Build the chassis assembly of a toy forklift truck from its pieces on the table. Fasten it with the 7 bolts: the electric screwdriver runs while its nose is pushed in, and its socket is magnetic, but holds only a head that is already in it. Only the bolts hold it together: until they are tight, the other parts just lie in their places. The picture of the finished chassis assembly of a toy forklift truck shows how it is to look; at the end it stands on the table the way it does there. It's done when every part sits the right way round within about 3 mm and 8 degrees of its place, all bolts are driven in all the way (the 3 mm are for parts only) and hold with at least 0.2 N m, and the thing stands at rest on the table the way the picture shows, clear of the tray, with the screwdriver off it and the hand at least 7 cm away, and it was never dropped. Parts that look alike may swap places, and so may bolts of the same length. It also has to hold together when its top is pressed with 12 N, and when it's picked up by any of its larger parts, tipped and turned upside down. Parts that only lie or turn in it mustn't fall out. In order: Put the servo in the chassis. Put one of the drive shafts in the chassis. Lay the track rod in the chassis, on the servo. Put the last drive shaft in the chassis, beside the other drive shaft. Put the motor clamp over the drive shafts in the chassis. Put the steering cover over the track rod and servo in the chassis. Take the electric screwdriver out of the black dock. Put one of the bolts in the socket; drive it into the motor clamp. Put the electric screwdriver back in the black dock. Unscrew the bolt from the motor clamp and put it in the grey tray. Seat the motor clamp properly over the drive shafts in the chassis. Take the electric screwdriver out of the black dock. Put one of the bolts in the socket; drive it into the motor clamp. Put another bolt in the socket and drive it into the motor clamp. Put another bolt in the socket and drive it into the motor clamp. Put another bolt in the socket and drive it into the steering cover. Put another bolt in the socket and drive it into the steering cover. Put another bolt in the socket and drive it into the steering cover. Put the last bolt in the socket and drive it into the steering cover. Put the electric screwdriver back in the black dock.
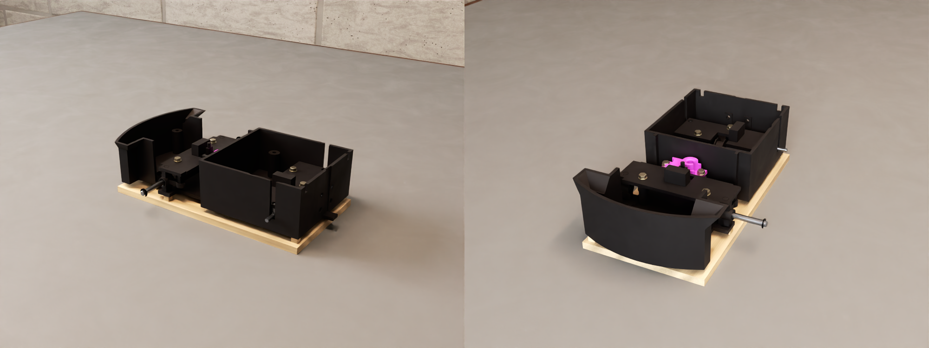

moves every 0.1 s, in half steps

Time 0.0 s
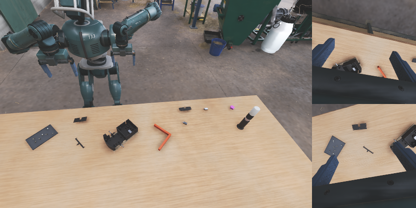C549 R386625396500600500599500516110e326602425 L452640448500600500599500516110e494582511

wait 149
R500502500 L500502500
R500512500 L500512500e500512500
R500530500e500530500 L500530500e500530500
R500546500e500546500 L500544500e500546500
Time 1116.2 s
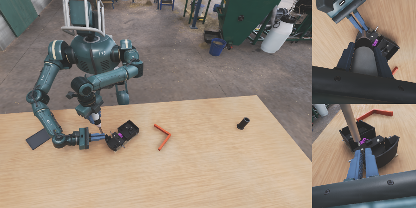C549 R434699355591529531532500405007e336666393 L430656354500600500550500587037e474620413

R582508514497500511500 L536500508502536499500
R566508511496500509500 L534498509502536499500
R548508506497500506500 L533496508500536500500
R527512504498500505500 L533496508500538500500
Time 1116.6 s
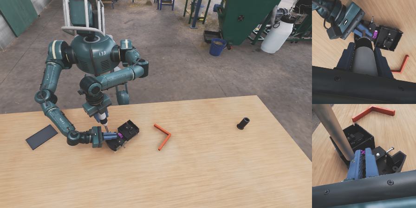C549 R449700357588536530532500405007e349665393 L438656356500600500571500570037e481621415

R511516503 L534498509500538500500
R502512499 L534498509500536500500
L534496509500536500500
L533498508500536500500
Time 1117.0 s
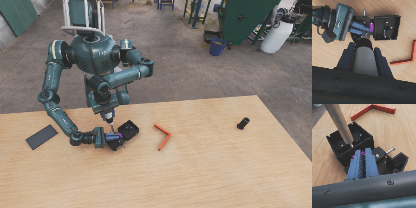C549 R450702357588537530532500405007e351665393 L445656358500600500588500547037e487622417

R498502501 L532500506500536500500
L534502505500536500500
L535504507500536500500
L525520505500526500500
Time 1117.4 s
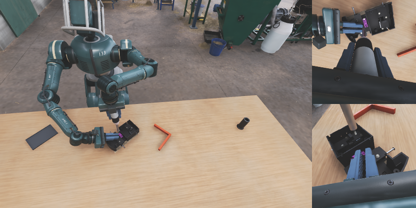C549 R450702357588537530532500405007e351665393 L452657359500600500597500525037e493623420

L513538503500512500500
L504546500502504499500
L503546501
L502540499500500500500
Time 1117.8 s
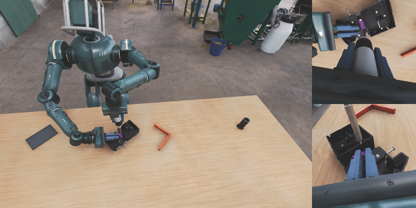C549 R450702357588537530532500405007e351665393 L454665360500600501599500516037e496628420

L500534500
L500518500
L500506500
hold
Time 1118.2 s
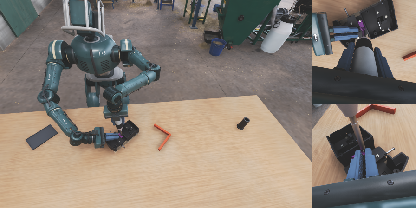C549 R450702357588537530532500405007e351665393 L455672359500600500599500516037e497630420

hold
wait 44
L498502501
L497506504
L499506503
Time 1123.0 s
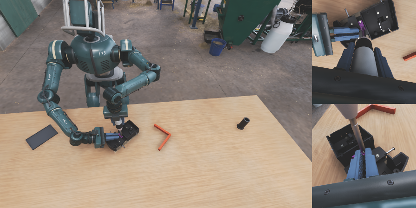C549 R450702357588537530532500405007e351665393 L454673360500600500599500516037e497631420

L500504500
L500504500
L498504501
L498504501
